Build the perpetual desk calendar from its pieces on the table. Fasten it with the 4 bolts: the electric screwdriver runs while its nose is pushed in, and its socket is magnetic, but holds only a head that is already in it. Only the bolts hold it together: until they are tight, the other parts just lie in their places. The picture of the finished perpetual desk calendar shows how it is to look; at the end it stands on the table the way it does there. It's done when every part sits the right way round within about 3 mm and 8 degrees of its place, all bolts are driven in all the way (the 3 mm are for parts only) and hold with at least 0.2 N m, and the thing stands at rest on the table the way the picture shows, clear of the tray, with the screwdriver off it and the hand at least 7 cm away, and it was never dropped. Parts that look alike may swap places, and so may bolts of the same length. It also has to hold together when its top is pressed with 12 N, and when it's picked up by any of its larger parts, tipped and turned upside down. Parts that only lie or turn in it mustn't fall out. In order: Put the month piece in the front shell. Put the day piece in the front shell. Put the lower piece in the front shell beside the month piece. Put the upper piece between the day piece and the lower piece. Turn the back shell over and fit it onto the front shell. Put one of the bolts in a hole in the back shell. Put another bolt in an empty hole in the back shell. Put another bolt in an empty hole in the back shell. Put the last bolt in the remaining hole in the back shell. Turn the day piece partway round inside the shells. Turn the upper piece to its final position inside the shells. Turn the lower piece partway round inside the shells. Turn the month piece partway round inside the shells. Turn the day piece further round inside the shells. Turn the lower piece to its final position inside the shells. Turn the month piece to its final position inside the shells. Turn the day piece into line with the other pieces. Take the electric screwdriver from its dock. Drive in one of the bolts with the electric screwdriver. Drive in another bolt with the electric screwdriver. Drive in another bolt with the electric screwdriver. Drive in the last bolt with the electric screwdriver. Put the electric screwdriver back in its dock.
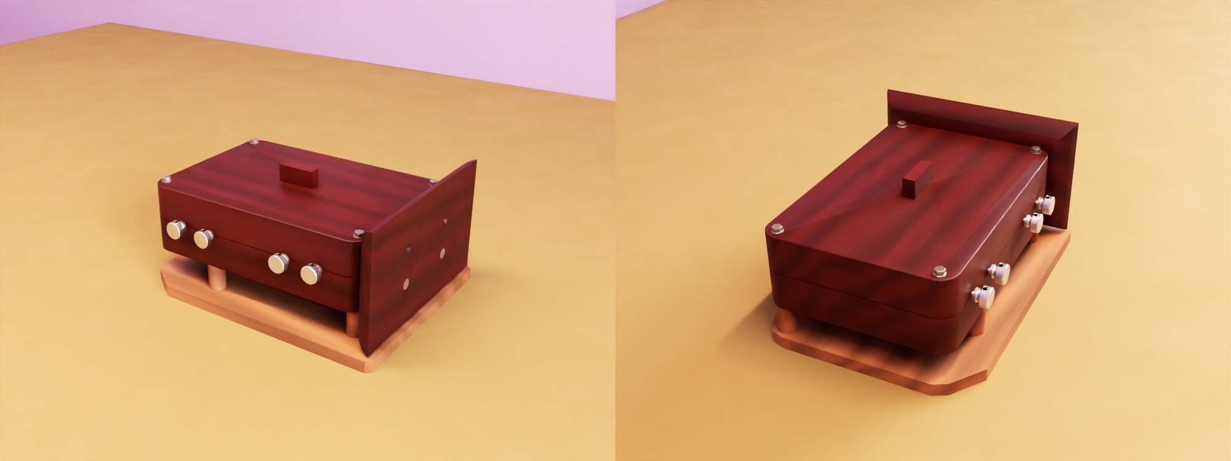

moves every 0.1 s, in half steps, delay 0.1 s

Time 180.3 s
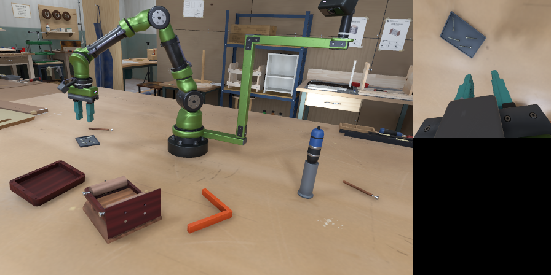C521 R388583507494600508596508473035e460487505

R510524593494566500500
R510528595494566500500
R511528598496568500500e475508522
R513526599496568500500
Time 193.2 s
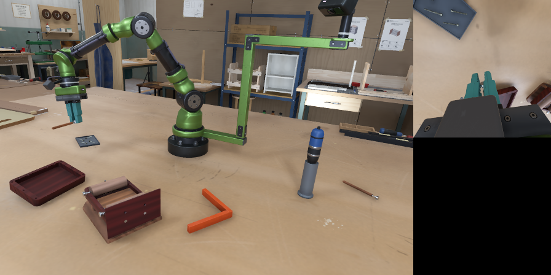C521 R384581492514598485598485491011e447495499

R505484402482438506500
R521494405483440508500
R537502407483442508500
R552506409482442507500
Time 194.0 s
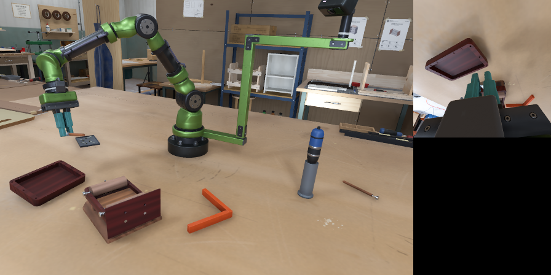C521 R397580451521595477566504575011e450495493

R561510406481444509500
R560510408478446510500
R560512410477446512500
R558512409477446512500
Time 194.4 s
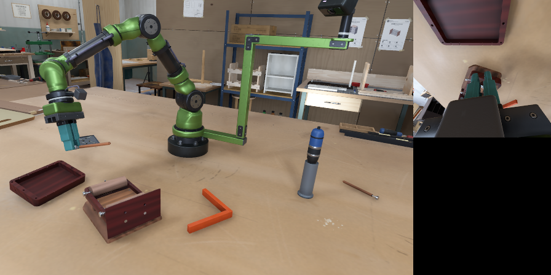C521 R410582430525593472528520594011e452496489

R557510407479446513500
R556512409479446515500
R558514409477446514500
R557512411477448514500
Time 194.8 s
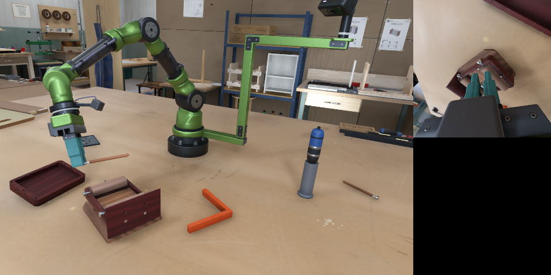C521 R423585410528591469486536592011e451499482

R556512415477452514500
R546520428480460511500e486530470
R533530447485470509500
R518532468491482505500
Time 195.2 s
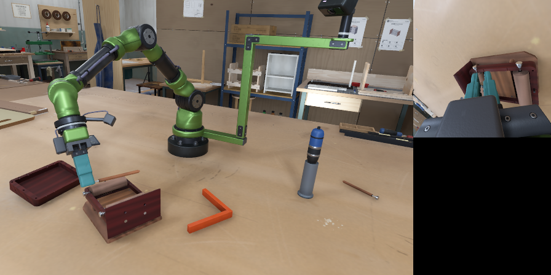C521 R435588392531589465451546574011e449505475

R509526484495492502500
R500516494
hold
hold
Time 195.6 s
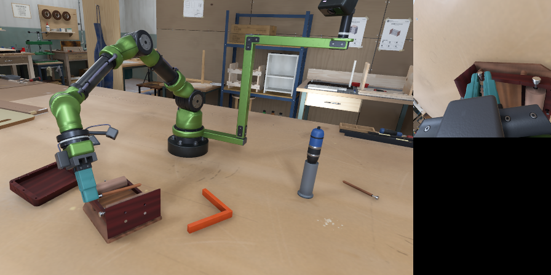C521 R437594388532588464443548567011e447509472

hold
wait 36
R500504500
R500510500500498500500
R503518499
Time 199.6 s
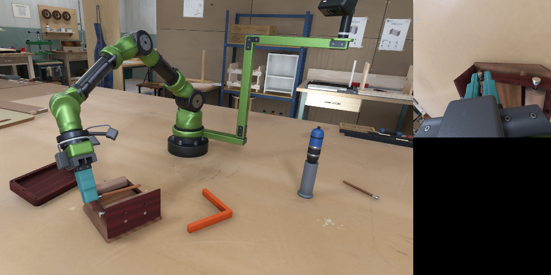C521 R437594388532588464444548567011e447509472

R502524496500498500500
R503524499499498502500
R500516500497498503500
R500508500
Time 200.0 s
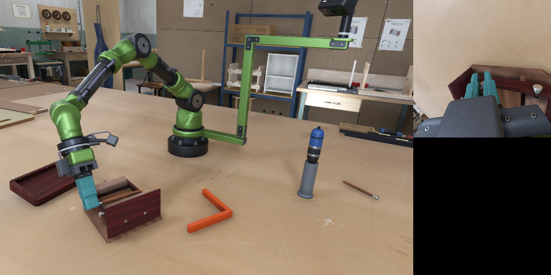C521 R437599387532588464442548566011e446511470

R502504501
R504502502
hold
R502502501
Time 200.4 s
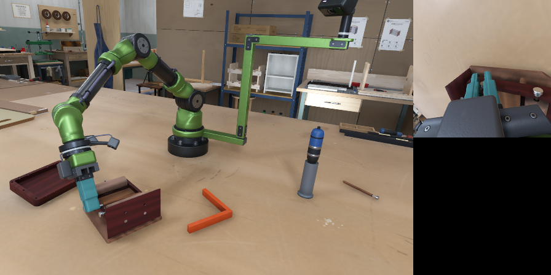C521 R438600387531588463442548565011e446511471

hold
R501504503503500497500
R502506501
R502508501503500497500
R502508501503500497500
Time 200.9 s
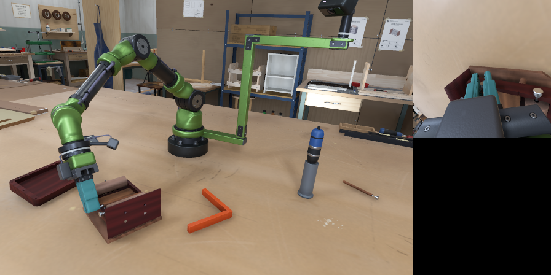C521 R438601387532588464442548566011e446512470

R502504501502498496500
R502502501502498496500
hold
hold
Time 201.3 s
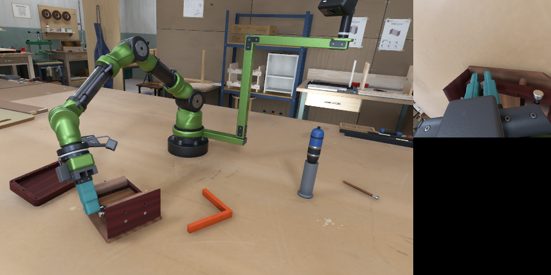C521 R438601387534587466443548566011e445513469

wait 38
R501500503500500500514
R501500503500500500503
hold
hold
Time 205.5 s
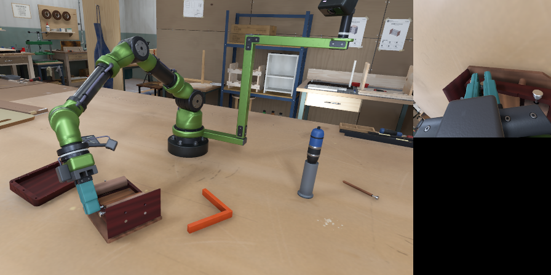C521 R438601388534587466443548567011e445513469

hold
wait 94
R500498500
R498492499
R497482501
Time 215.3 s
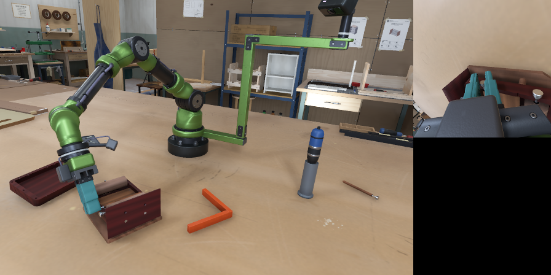C521 R438601388534587466443548567014e445513469

R498468506
R506454507500500500504
R526448506502498501500
R549446503501496503500
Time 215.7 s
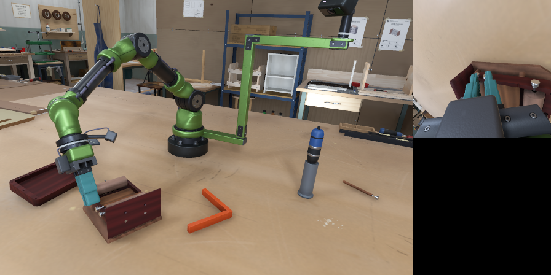C521 R438595389534587466443548567014e447510472

R576450500501494503500
R595458497503494503500
R602464495503492503500
R604464494503492503500
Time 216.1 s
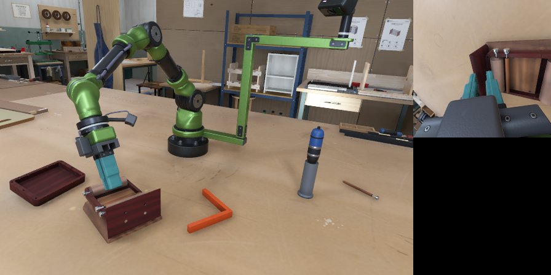C521 R453584389534589468440546565018e456501474

R606464497502492501500
R602464500502494501505
R603466498503494503500
R606468495503492503504
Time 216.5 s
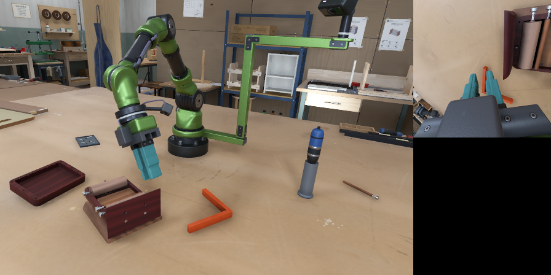C521 R476576388534590471436544562018e467496476

R606468495502492501500
R603466498502492501500
R601466497501492503500
R601468497503494503500
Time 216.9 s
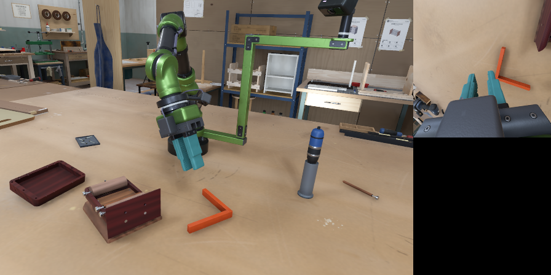C521 R501568387533591475431542559022e478493476

R602468495504494502500
R604470494502492501504
R605470492502492501500
R605468492502492501505
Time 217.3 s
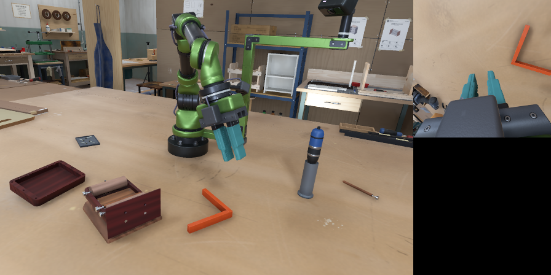C521 R521562386533592478427540556022e485494473

R603466493502492501500
R603466493501494503500
R606466497501494503500
R606466501502492501500
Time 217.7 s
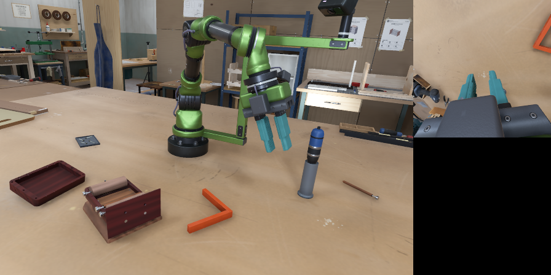C521 R544555385533593481424537553027e495499467

R605470503502490501500
R604476505499488502503
R605494518494482504500
R603514535491474505500
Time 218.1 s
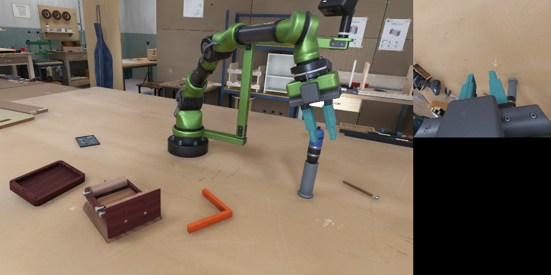C521 R567548386532593485420535548027e510510460

R592534543489470506500
R580546547487468505500
R570552551487468505500e509486519
R565554551486468507500e503492508
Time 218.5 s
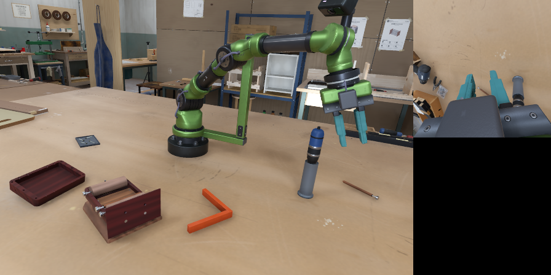C521 R587555394531594484410534527030e520513463

R564552553484468506500e504504500
R566552554486468507500e510514496
R566552554486468507500e518524493
R567554552488466508500e525532491
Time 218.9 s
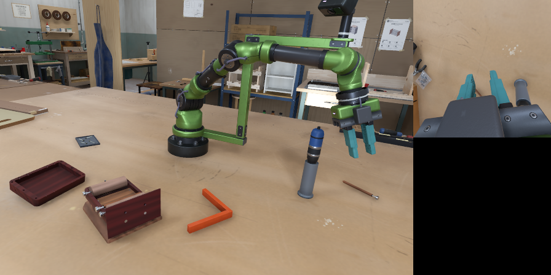C521 R602566406530594482405530500030e522514463

R564554553488468508500e529536493
R562554554488468508500e531540494
R562556554486468507500e532542496
R559554555486472507500e533542499
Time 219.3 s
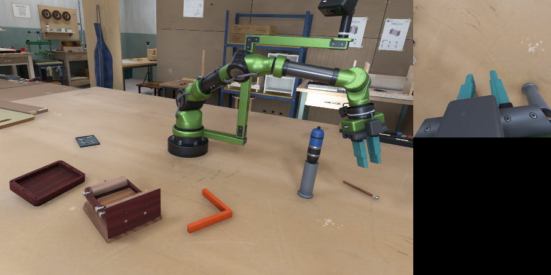C521 R616578418529594480406523474030e528522462

R546550561487478505500e522530499
R529544564486484503500e510516498
R514538565484490502500e496506494
R501534564485496500500e492504492
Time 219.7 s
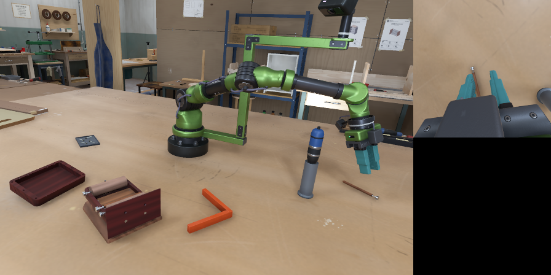C521 R626589431528593475411515456030e533528461

R496530561487500499500e494502493
R497530559488500497500e499502497
R496526555490500498500e504506500
R497520549489500500500e506510500
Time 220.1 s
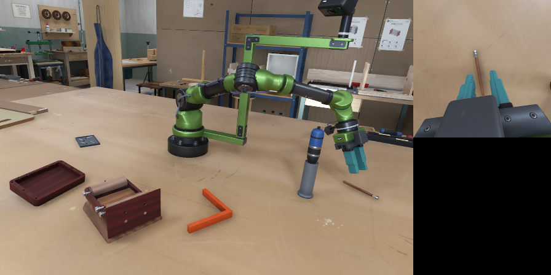C521 R626596445530589466412511453030e532529460

R499514534
R500508522496500500500e506508500
R499504508
hold
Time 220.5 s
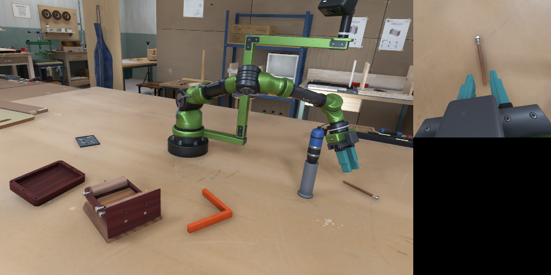C521 R626599453530587461412509453030e534531460

R501500498
hold
hold
hold
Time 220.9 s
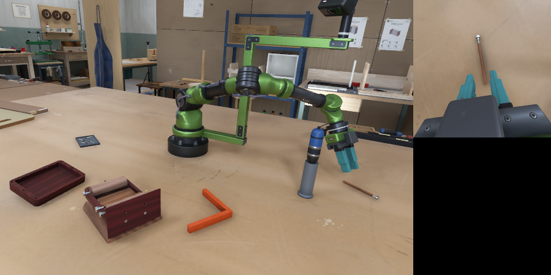C521 R626600453530587461412509453030e534531460

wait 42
R500502500500500500503
R501506498
R502514494500500500494
R507526488
R511536485502500501487e509534493
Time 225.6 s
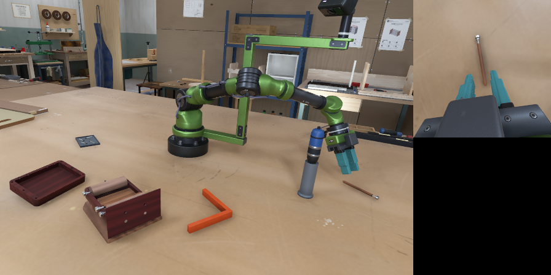C521 R626602452530587461412509453033e534532460

R511538483
R511534485500502500484
R509526489e508526497
R507516494
